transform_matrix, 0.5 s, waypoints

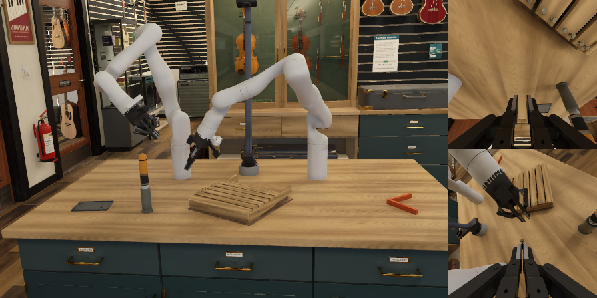R 318 -371 274, 0 67 -74, 78 -46 -42, 2. L 339 -224 147, 0 -50 -87, 100 0 0, 14. Camera 2002 176 633, -96 -14 -24, -14 99 -4
right matrix: 0.621 0.784 -0.002 0.318 0.582 -0.459 0.671 -0.371 0.525 -0.418 -0.741 0.274; gripper: 0.002
left matrix: 0.000 1.000 0.002 0.339 0.866 0.001 -0.500 -0.224 -0.500 0.002 -0.866 0.147; gripper: 0.014

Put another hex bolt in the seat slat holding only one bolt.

right matrix: 0.295 0.956 -0.005 0.326 0.641 -0.194 0.743 -0.321 0.709 -0.222 -0.670 0.206; gripper: 0.000
